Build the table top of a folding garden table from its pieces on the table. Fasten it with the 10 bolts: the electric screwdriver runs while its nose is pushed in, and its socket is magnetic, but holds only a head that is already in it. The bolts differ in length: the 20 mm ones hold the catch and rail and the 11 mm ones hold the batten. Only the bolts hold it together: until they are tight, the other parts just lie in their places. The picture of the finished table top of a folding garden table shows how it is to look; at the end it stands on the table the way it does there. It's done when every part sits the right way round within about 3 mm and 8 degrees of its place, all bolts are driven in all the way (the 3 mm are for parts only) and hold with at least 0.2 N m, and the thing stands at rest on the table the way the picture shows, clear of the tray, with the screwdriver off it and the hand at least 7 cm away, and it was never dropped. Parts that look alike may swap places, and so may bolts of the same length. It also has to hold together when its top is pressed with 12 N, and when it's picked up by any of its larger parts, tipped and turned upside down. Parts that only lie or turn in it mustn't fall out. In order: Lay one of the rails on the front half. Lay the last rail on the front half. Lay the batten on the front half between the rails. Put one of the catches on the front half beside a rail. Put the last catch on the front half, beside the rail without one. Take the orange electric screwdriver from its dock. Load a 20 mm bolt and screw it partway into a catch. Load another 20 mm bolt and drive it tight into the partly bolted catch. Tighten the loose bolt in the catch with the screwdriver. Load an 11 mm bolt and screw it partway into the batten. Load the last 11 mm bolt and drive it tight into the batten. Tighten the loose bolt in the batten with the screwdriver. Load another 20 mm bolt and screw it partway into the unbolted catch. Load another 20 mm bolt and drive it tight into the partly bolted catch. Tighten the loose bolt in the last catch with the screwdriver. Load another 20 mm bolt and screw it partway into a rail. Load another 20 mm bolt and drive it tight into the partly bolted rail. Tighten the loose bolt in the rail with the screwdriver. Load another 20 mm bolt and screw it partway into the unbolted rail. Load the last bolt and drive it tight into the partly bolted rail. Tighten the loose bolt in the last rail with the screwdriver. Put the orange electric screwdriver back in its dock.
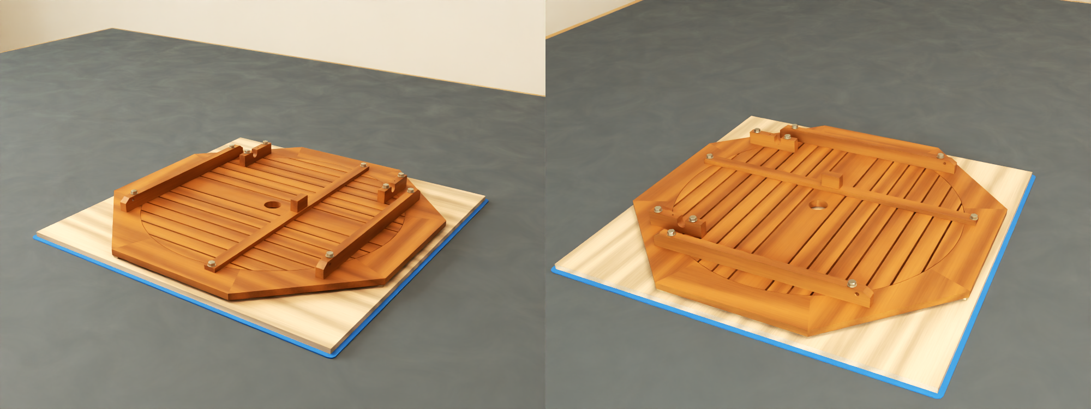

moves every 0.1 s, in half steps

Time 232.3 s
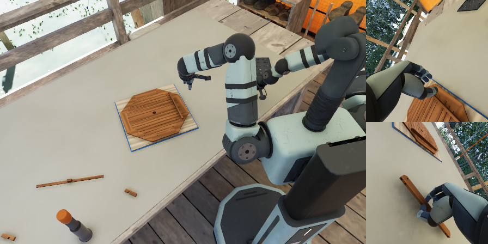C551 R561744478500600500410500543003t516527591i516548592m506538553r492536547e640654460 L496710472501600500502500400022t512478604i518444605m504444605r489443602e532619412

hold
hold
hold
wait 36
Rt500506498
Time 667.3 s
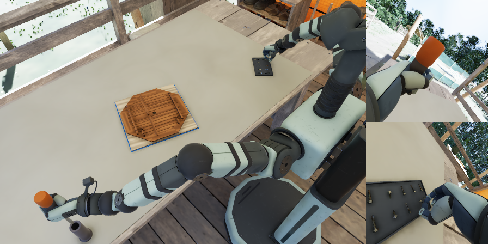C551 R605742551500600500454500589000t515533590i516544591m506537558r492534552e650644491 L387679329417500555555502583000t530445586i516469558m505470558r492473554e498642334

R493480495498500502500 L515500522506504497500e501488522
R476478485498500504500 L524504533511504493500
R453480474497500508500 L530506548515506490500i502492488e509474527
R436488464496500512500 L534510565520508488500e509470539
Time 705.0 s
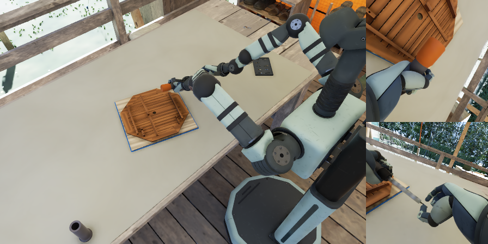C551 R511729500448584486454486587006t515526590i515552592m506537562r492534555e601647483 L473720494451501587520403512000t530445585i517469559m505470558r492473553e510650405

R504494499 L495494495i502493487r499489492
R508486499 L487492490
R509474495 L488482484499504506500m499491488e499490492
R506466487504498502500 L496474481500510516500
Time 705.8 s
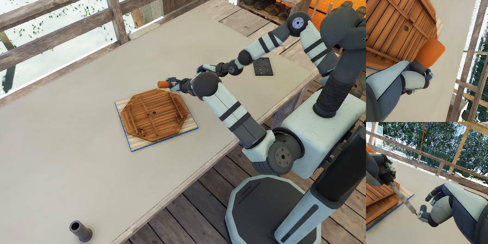C551 R506721492443582491452476585006t515526590i515552592m506537562r492534555e599643478 L473711488465491593542410507000t530445585i517469558m504470558r492473554e510642399

R454488450513494508500 L511458475500520530500
R463488459511496505500 L511458475500520532500r499489491
R473492472509498505500 L511462475500518532500m501491488
R484494482 L511466475500518532500i501493488
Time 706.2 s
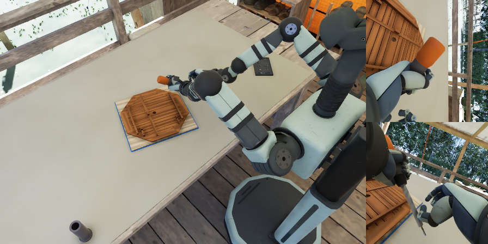C551 R497719483440580496451467580006t515526590i515552592m506537562r492534555e591644472 L475703483481484597563422499000t530445585i517469558m504470558r492473553e511636394

R495496491502500502500 L511468475500520532500e511482491
R501498496 L513470477500522532500
L513472477500522530500
L511476475502520531500
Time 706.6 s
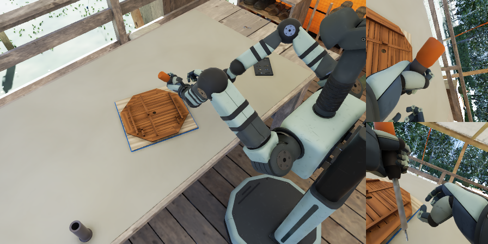C551 R496719482439579497451466580006t515526590i515552592m506537562r492534555e590644471 L478697478500481598578439488000t530445585i517469558m505470558r492473553e513632392

L511480475502520533500
L513484477500520532500
L515486478500520532500
L515486476502522533500t499496498
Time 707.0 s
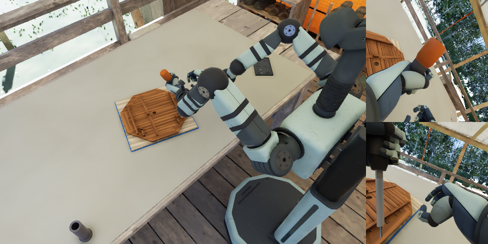C551 R496719482439579496451466580006t515526590i515552592m506537562r492534555e590644471 L480693473518483597588459476000t530445585i516469558m505470558r492473553e513634393

L513488475502522533500
L513490475502520533500
L513492475502520533500e458532479
L513496477502522533500e449532457
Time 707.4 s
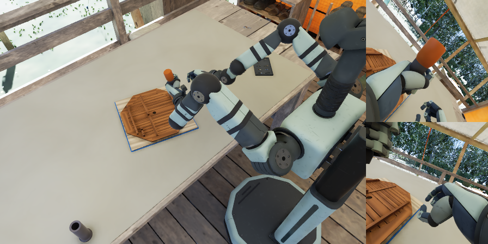C551 R496719482439579496451466580006t515526590i515552592m506537562r492534555e590644471 L483692467535488593591481463000t530445586i516469558m505470558r492473553e507639392

L511500477502520531500e453530456
L511502477500518528500m500491488r500490491e462528463
L510512485499514522500e466530469
L507526493498510514500t499495497e469538476
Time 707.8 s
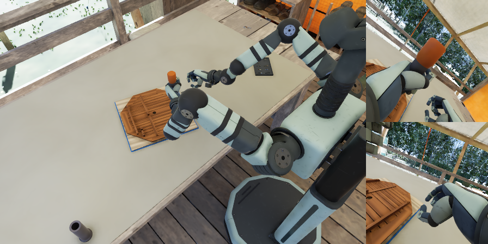C551 R496719482439579496451466580006t515526590i515552592m506537562r492534555e590644471 L485693463548495588588498452000t530445586i516469558m505470558r492473553e498645383

L504530497
L504524499e483530492
L504512501500500502500
Li502493488r499489492
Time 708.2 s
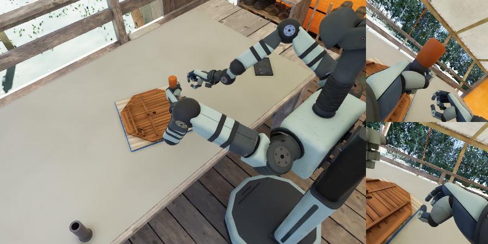C551 R496719482439579496451466580006t515526590i515552592m506537562r492534555e590644471 L485699463550497586586501450000t530445586i516469558m505470558r493473552e494650380

L504498499m500491489
hold
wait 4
Lt498496497
hold
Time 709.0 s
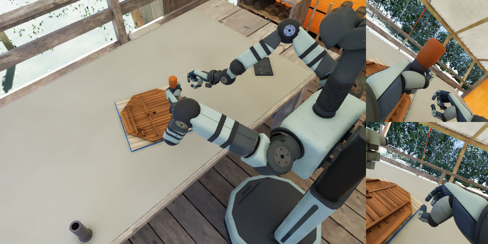C551 R496719482439579496451466580006t515526590i515552592m506537562r492534555e590644471 L485700463550497586586501450000t530445585i517469558m504470558r492473553e494651380

hold
hold
hold
Lt499496498r499489493
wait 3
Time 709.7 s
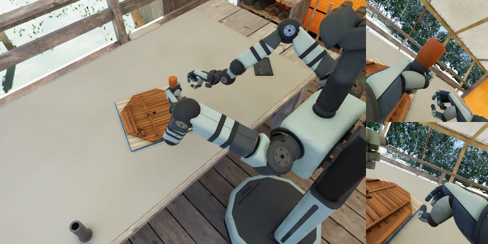C551 R496719482439579496451466580006t515526590i515552592m506537562r492534555e590644471 L485700463550497586586501450000t530445586i517469558m504470558r492473553e494651380

hold
hold
Lr499490492
hold
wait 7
